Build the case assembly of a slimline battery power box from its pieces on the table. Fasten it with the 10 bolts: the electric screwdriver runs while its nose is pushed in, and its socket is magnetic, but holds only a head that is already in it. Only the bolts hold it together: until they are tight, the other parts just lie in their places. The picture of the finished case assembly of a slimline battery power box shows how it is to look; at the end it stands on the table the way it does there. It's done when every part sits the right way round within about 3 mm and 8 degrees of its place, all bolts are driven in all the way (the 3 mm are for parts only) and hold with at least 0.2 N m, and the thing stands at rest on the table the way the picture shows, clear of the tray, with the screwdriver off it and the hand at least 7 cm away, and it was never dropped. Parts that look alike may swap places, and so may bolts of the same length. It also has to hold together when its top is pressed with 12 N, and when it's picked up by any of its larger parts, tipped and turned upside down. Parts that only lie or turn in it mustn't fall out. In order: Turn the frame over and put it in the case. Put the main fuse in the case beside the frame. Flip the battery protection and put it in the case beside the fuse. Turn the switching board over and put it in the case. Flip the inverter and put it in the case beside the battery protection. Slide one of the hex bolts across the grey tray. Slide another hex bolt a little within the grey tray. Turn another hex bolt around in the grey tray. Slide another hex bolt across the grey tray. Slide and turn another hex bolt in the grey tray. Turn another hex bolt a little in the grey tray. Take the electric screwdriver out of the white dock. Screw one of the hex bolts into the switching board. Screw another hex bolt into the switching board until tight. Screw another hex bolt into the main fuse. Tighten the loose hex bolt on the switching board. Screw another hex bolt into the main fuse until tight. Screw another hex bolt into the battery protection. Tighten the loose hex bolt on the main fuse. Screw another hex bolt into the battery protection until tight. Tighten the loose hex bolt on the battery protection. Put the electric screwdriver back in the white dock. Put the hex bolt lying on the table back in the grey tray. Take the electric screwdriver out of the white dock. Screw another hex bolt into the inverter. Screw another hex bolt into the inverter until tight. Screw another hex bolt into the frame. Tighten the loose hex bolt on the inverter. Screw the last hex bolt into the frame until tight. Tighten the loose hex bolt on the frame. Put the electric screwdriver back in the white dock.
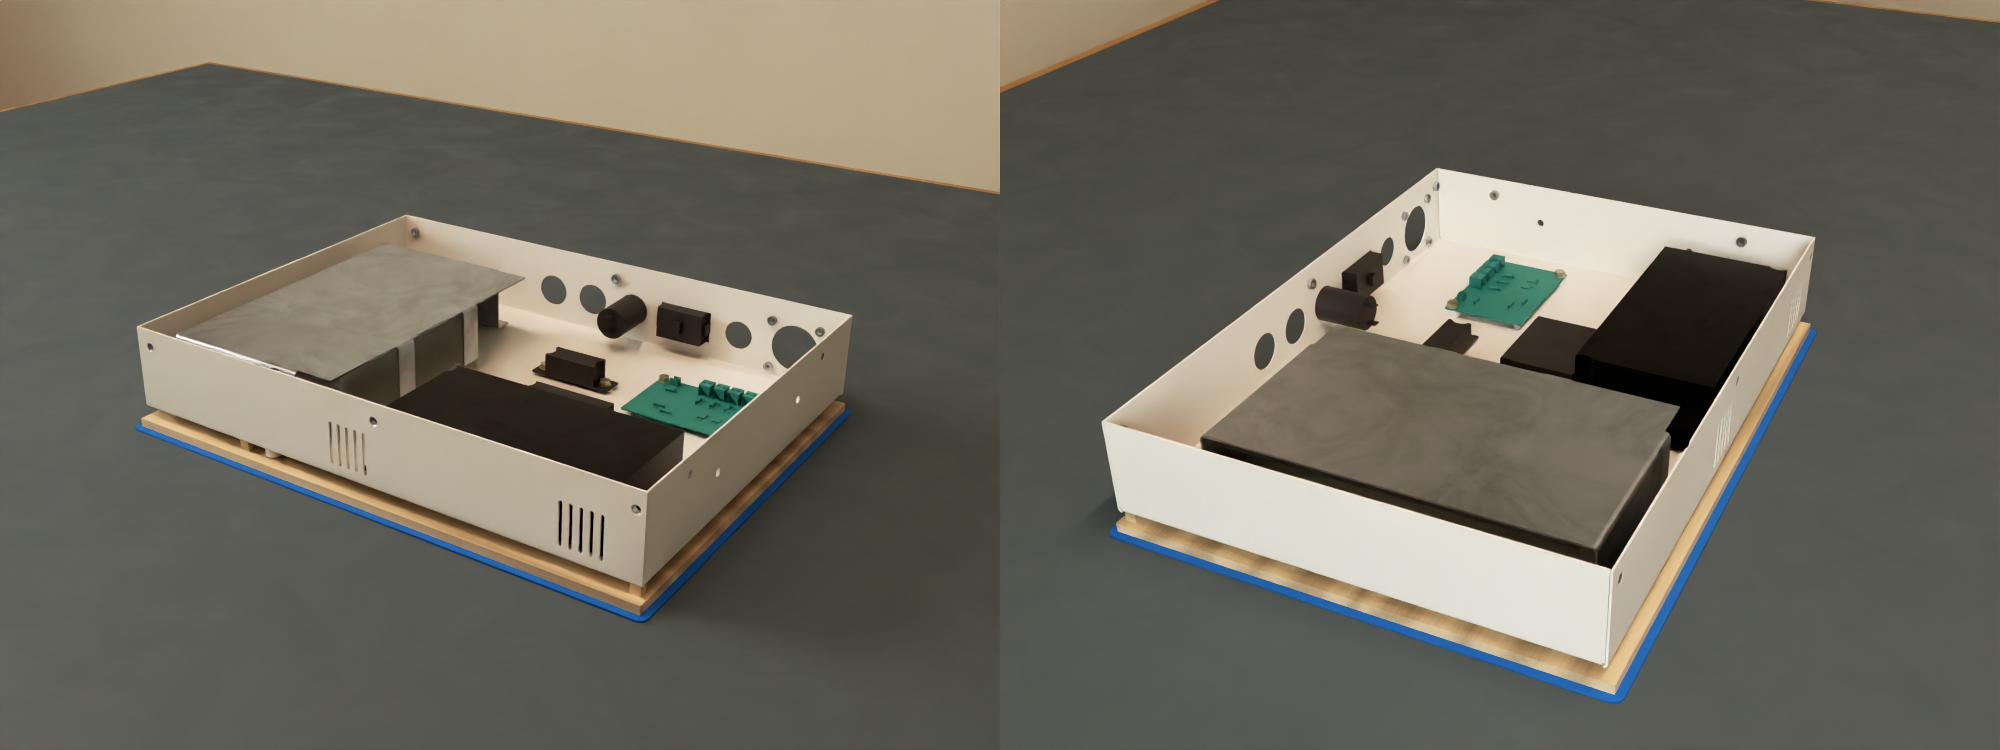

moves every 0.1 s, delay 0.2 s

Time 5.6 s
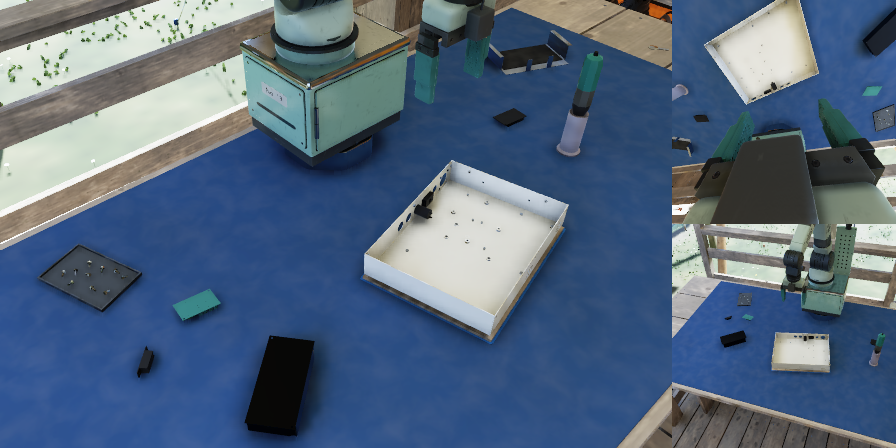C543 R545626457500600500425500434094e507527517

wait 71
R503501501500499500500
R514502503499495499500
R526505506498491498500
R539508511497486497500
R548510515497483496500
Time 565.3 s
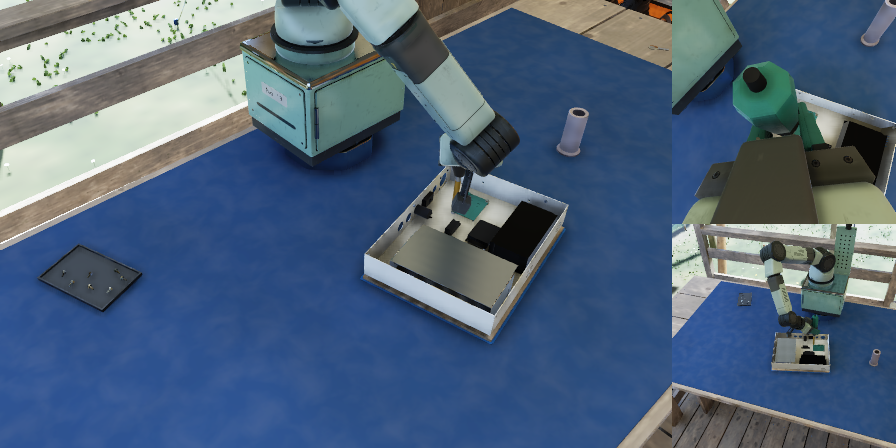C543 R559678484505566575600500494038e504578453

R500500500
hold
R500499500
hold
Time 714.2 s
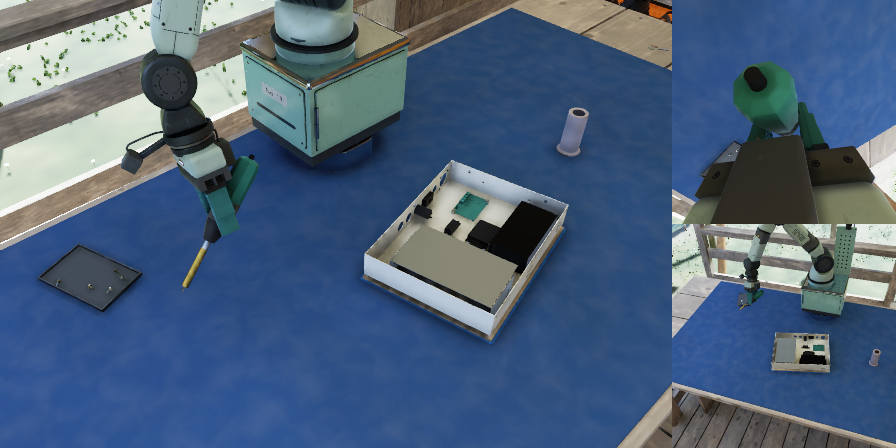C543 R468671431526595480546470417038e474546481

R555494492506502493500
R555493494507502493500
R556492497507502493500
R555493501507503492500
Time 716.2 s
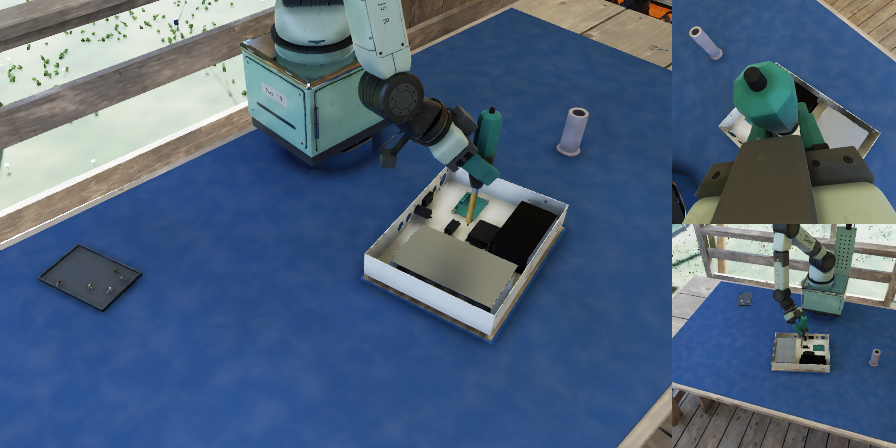C543 R566670461572568515521499402038e502553470

R500513501
R499505500
R499501500
hold
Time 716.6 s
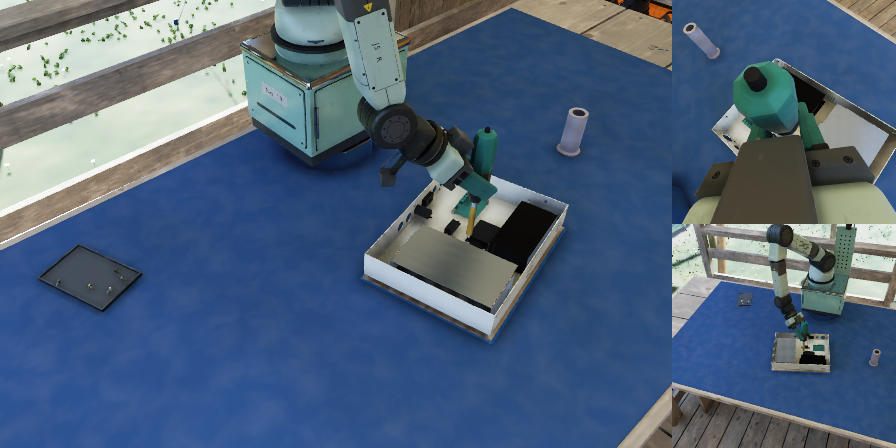C543 R566676462573566515520500402038e502559464

hold
hold
hold
hold
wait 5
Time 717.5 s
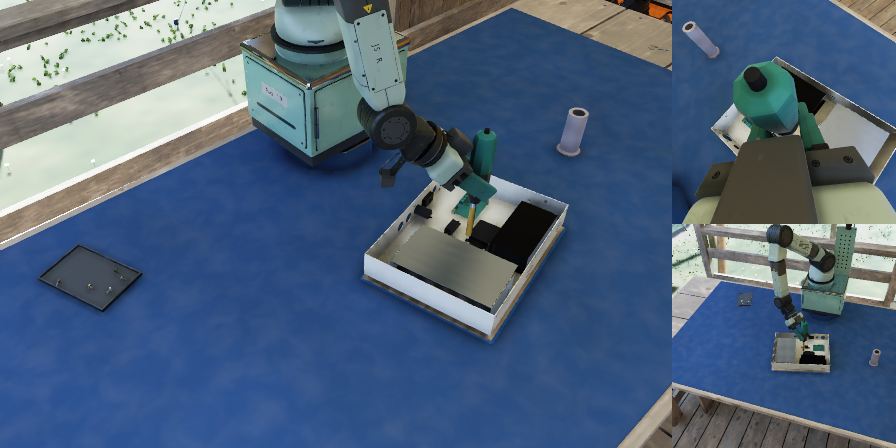C543 R566676462573566515520500402038e502559464

hold
hold
hold
hold
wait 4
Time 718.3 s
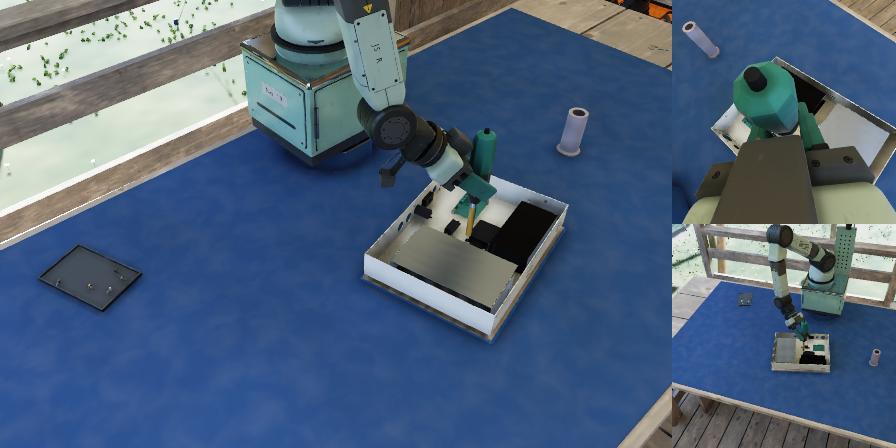C543 R566676462573566515520500402038e502559464

hold
hold
hold
hold
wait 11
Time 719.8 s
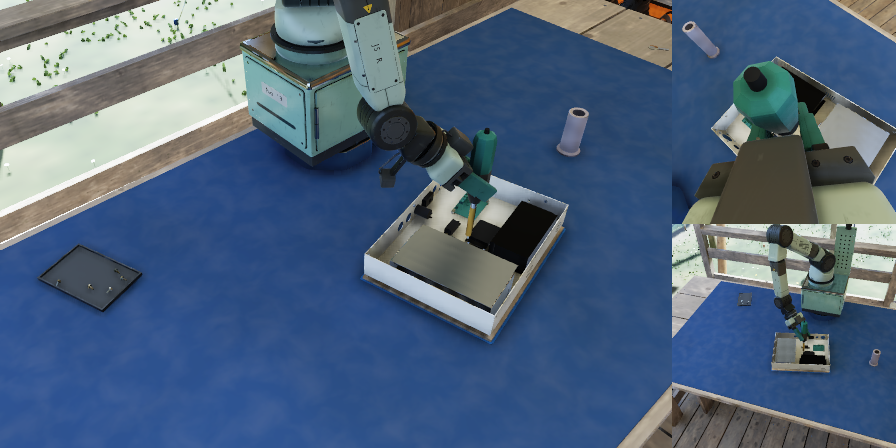C543 R566676462573566515520500402038e502559464

hold
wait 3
R500501500
R501502500
R501503501
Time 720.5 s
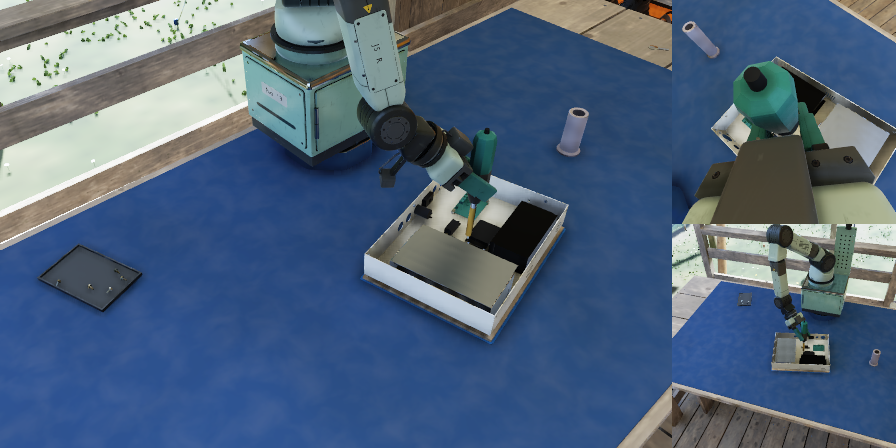C543 R566676462573566515520500402038e502559464

R500502501
hold
R500501500
hold
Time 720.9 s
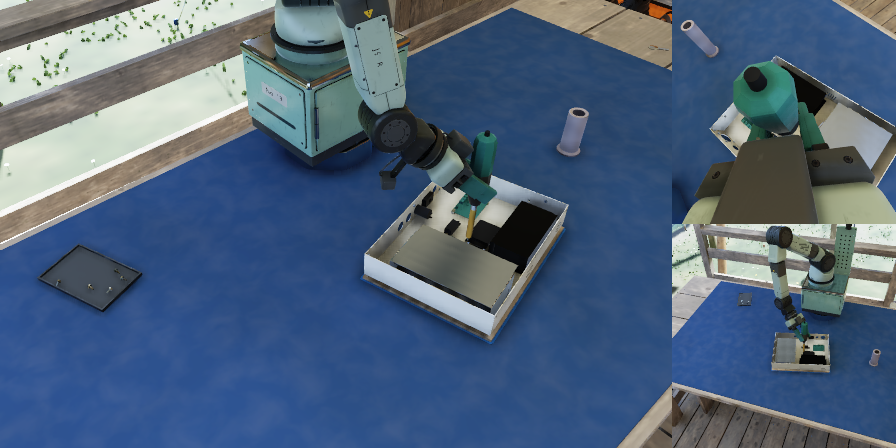C543 R566678462573566515520500402038e502560463

R500500500
hold
hold
hold
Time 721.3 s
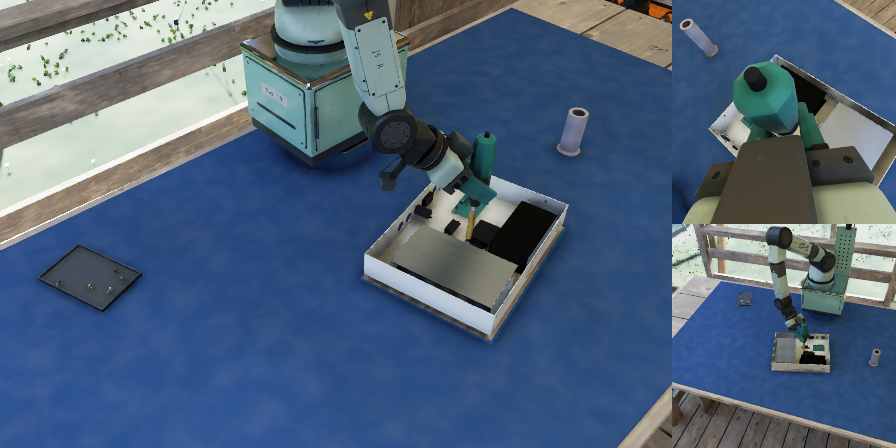C543 R566678462573566515520500402038e502561463

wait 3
R499500501
hold
hold
R500501500
hold
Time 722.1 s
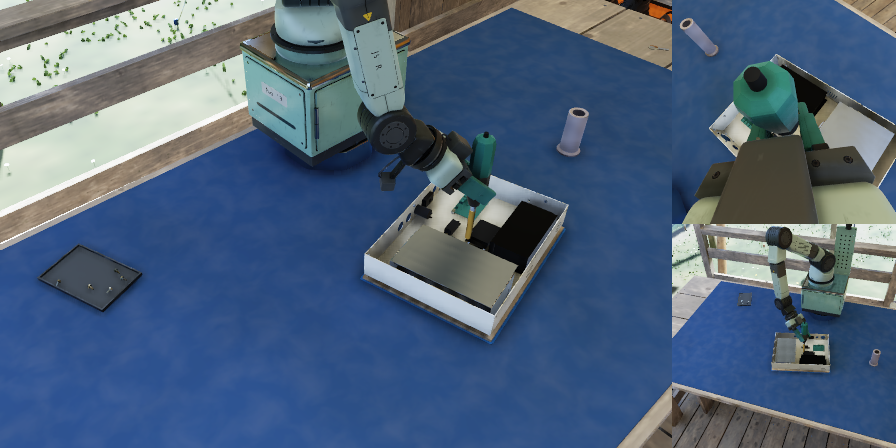C543 R566678462573566515520500402038e502561463

R499501500
hold
hold
hold
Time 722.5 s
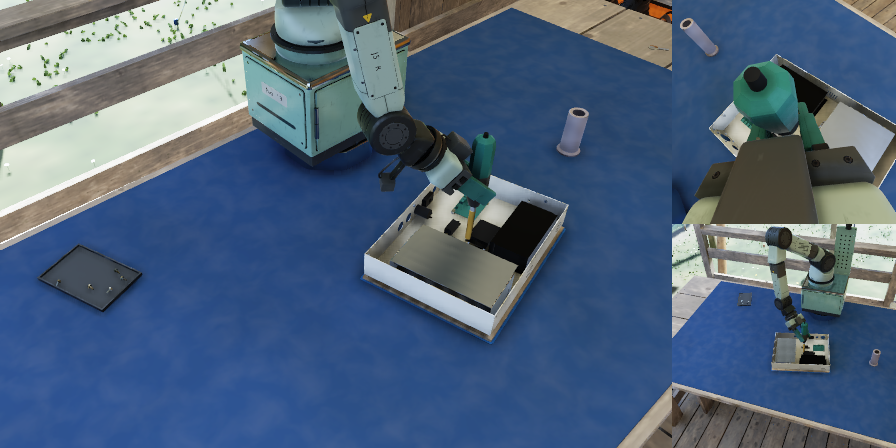C543 R566679462574566515520500402038e502561462

R500501500
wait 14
R500500500
R500498500
R500497500
R500498499
hold
R500500499
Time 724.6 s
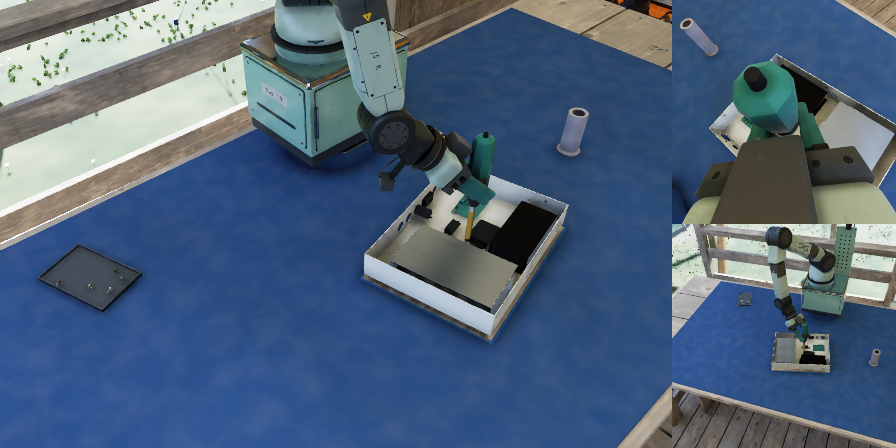C543 R566678462573567515520500402038e502561463

hold
R500501500
R500501500
hold
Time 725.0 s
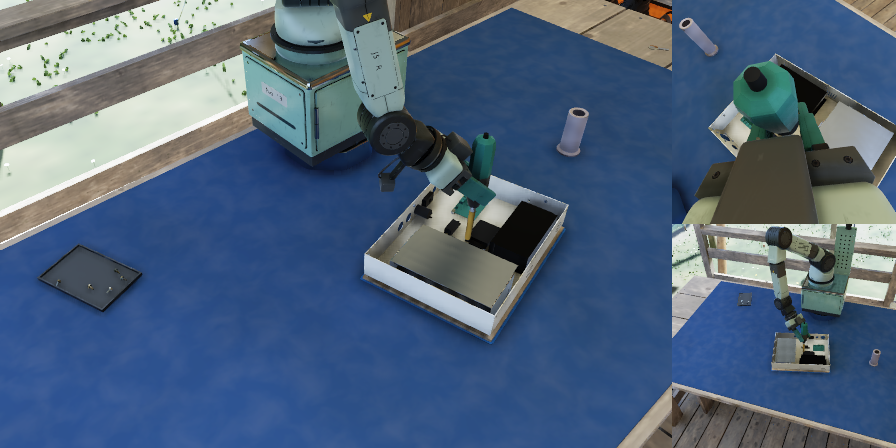C543 R566679462573566515520500402038e502561463

hold
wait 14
R500501500
R500502500
R500503500
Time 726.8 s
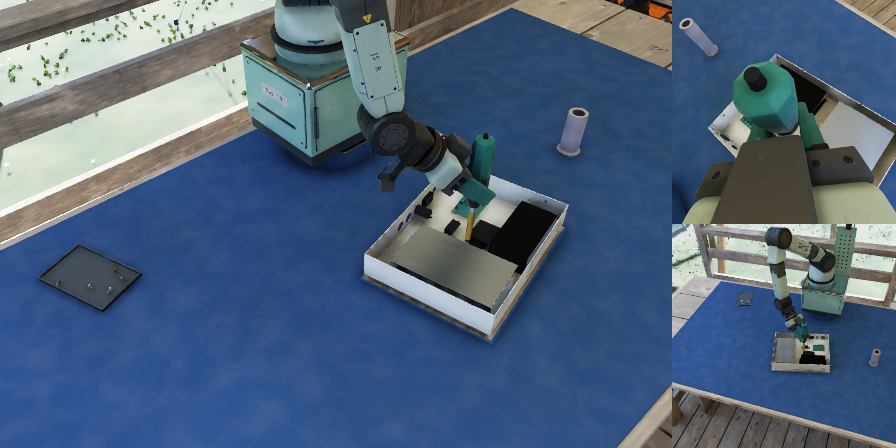C543 R566679462573566515520500402038e502561462

R500504501
hold
hold
hold
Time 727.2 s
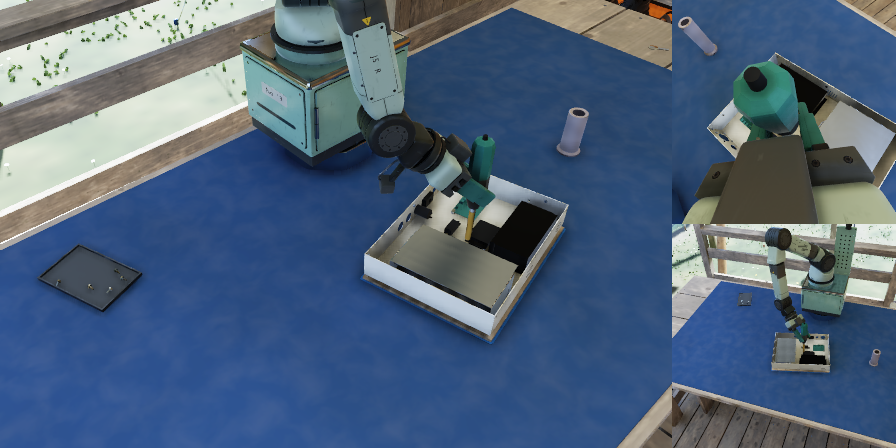C543 R566680462573566515520499402038e502562462

hold
hold
hold
hold
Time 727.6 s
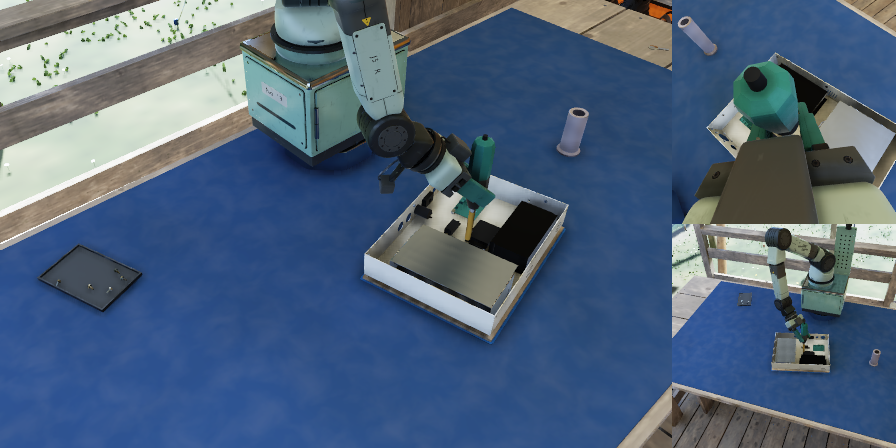C543 R566680462573566515520499402038e502562462

hold
hold
hold
hold
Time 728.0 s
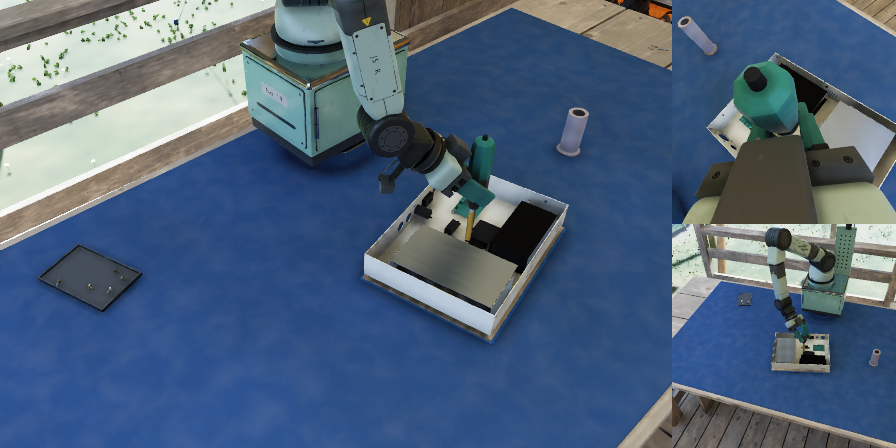C543 R566680462573566515520499402038e502562462

R500502500
hold
hold
hold
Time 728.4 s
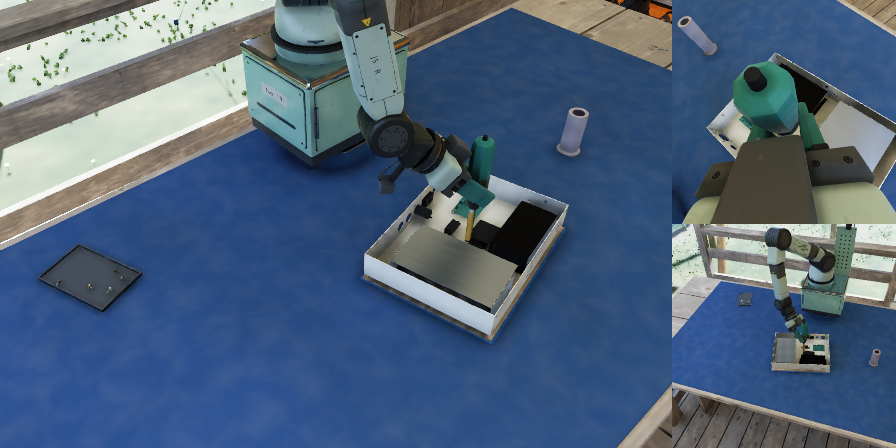C543 R566680462573566515520500402038e502562462

hold
hold
hold
hold
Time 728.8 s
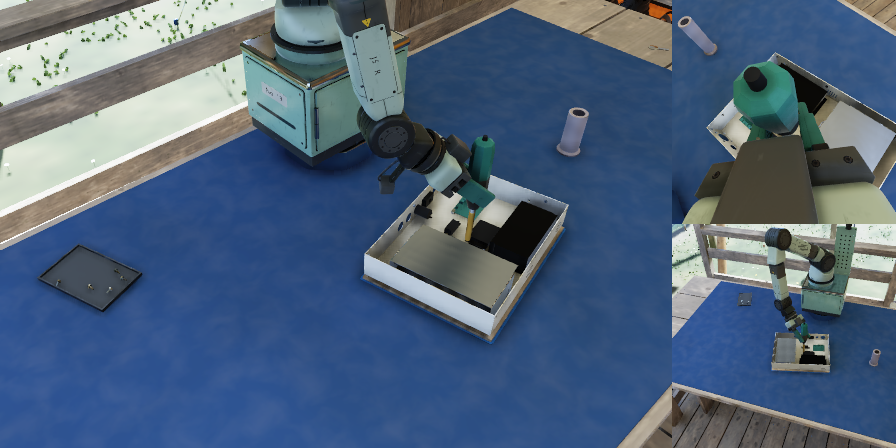C543 R566680462573566515520500402038e502562462

hold
hold
hold
R500500500
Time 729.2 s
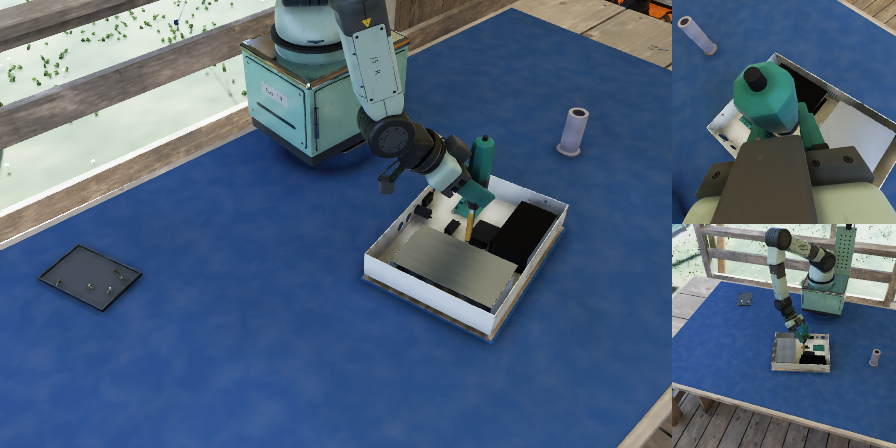C543 R566680462573566515520500402038e502562462

R500497500
R500495500
R500492500
R500490500
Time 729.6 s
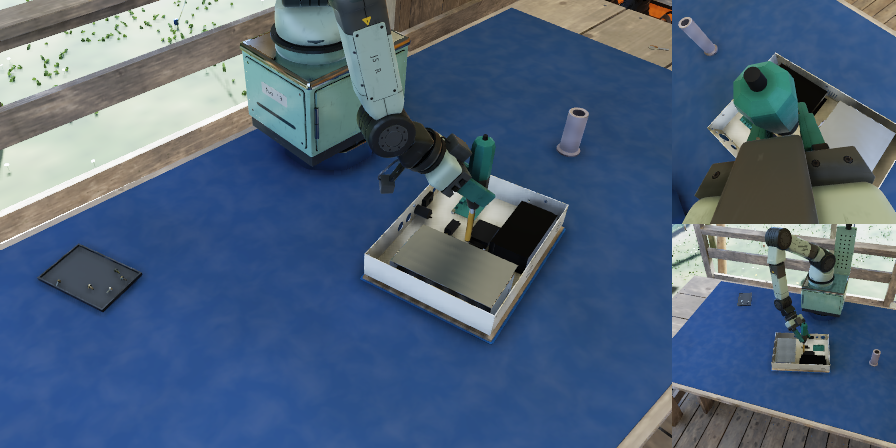C543 R566679462573566515520500402038e502562462

R500491500
R500494500
hold
hold
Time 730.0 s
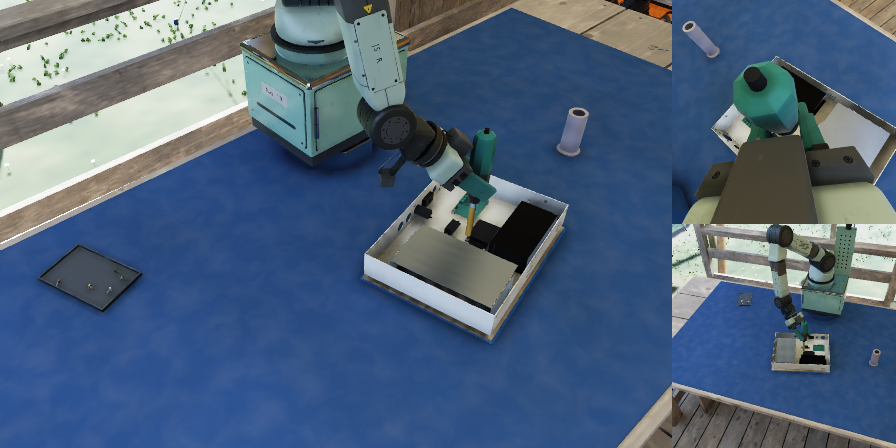C543 R566676462573567515520500402038e502559465

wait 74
R498496500
R493490502
R486488504
R480495506
R478505507
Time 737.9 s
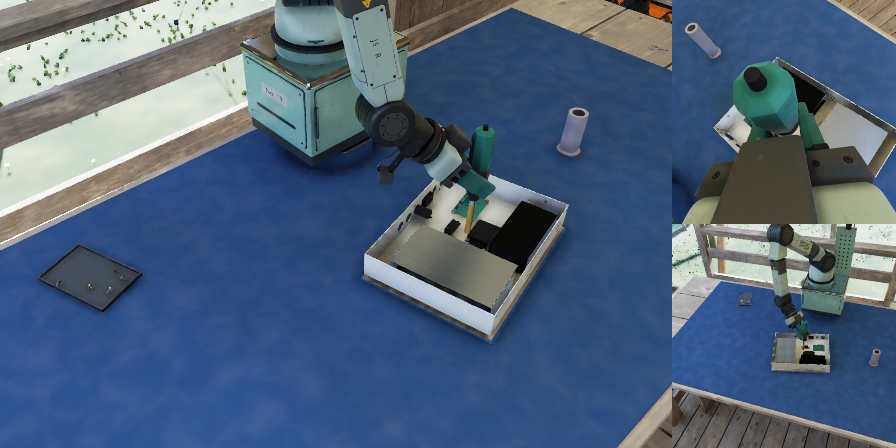C543 R564674463573566515520500402038e500556467

R486511505
R494512502
R499508500
R499502500
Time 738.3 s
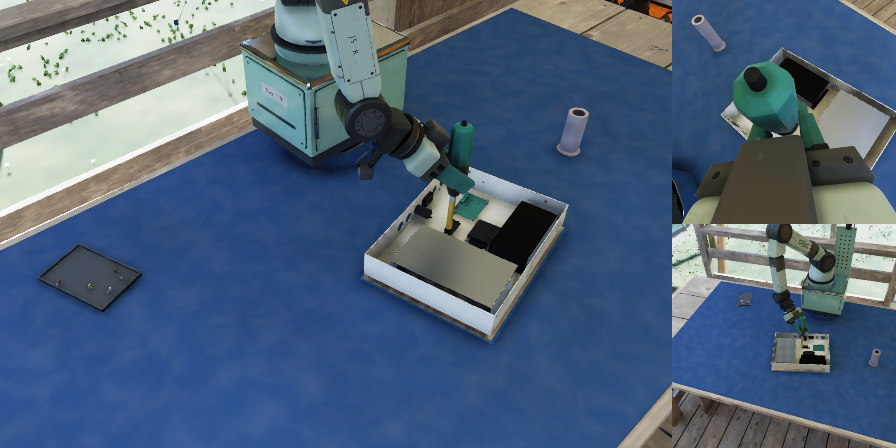C543 R557676465573566515520500402038e497558465

hold
hold
hold
hold
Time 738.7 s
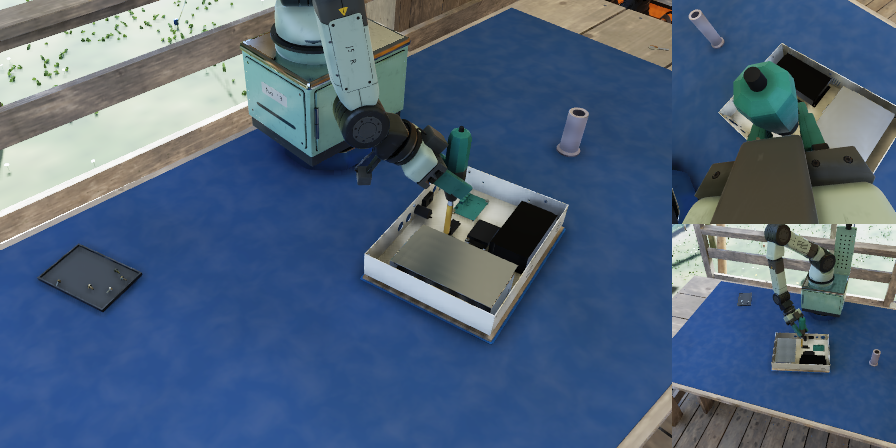C543 R557677465573566515520500402038e497559464

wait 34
R501500500
R501501501
R501502501
R500502501
R500502500
R500502500
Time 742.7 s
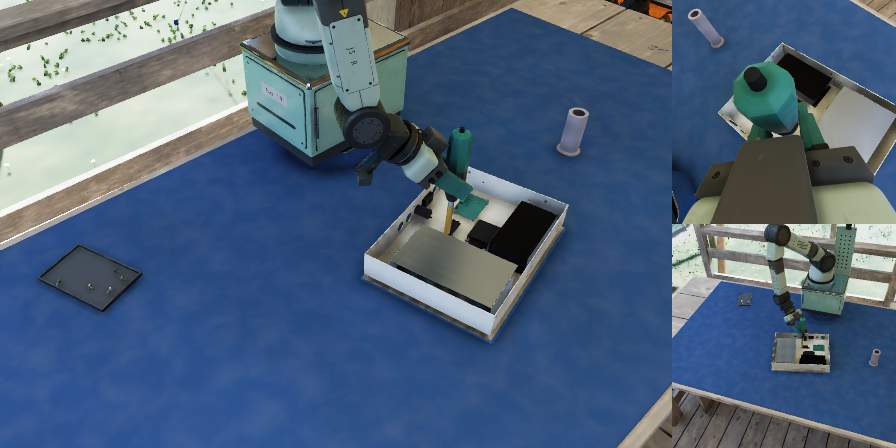C543 R557678465573566515520500402038e497560463

hold
hold
hold
hold
